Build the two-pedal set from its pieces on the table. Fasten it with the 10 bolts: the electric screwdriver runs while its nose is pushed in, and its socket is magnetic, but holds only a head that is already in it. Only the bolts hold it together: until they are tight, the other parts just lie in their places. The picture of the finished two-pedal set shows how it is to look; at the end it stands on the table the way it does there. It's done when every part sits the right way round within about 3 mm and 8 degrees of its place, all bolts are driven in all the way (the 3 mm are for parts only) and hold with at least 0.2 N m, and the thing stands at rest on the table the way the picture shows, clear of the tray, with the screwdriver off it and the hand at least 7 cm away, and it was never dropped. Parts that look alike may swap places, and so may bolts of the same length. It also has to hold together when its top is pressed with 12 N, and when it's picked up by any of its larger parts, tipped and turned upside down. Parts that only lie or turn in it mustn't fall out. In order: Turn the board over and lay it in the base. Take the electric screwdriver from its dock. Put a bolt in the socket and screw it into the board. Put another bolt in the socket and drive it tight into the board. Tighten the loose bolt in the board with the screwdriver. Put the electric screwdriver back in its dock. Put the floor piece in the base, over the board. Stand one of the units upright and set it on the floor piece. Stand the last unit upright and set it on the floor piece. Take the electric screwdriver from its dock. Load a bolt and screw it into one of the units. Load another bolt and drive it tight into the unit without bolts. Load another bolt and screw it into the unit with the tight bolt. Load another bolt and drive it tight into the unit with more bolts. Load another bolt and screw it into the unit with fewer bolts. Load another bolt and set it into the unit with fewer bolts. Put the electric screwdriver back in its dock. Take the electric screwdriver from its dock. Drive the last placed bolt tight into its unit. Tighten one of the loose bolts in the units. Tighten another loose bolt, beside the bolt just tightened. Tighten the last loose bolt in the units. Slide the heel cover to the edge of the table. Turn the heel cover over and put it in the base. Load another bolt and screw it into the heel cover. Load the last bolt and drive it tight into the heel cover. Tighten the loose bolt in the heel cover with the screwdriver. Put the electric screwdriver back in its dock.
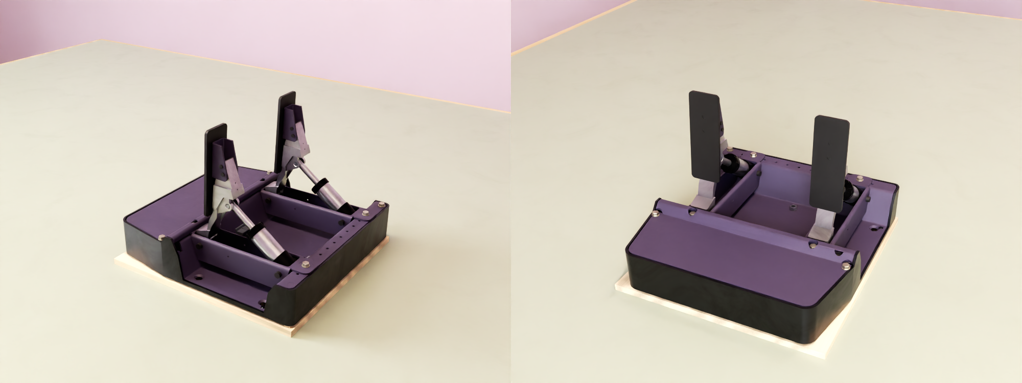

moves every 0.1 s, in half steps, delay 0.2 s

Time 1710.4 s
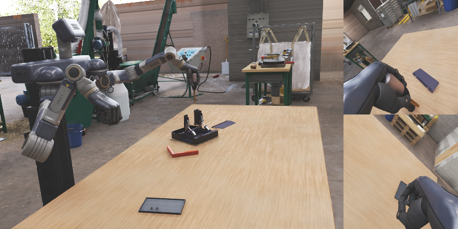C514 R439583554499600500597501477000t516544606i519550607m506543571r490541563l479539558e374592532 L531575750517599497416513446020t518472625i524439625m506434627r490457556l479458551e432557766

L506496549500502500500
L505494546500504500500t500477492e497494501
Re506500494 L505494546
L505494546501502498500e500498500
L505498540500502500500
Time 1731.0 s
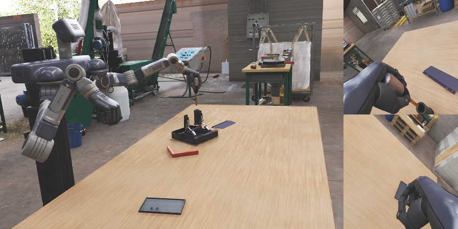C514 R439583554499600500597501477000t516544606i519550607m506543571r490541563l479539558e374592532 L535586775517598496413513452020t518472625i524439625m506434627r490457556l479458551e429564767

L499536497
L497538497
L496536499e494518500
L496536499
L496536499
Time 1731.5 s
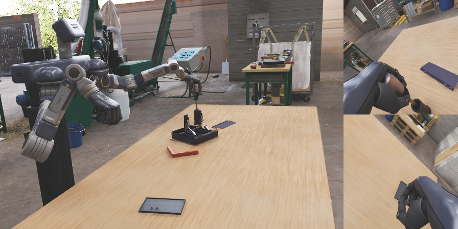C514 R439583554499600500597501477000t516544606i519550607m506543571r490541563l479539558e374592532 L535596775517598495413512452020t518472625i524439625m506434627r490457556l479458551e428570766

L498536499
L496536499
L497532497
L496524499e497510497
L496516499
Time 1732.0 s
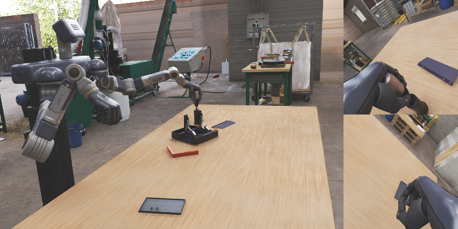C514 R439583554499600500597501477000t516544606i519550607m506543571r490541563l479539558e374592532 L535608774517598495413512452020t518472625i524439625m506434627r490457556l479458551e426577766

L496510501
L496510499
L498508499
L498506499
L496504499
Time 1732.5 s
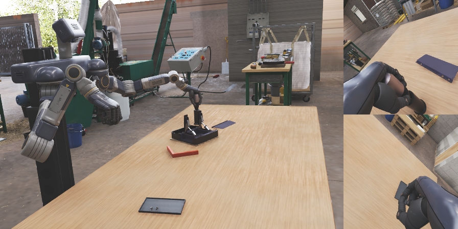C514 R439583554499600500597501477000t516544606i519550607m506543571r490541563l479539558e374592532 L535613775517598495413512452020t518472625i524439625m506434627r490457556l479458551e425579765

L496502499
hold
hold
Lt501478493
hold
hold
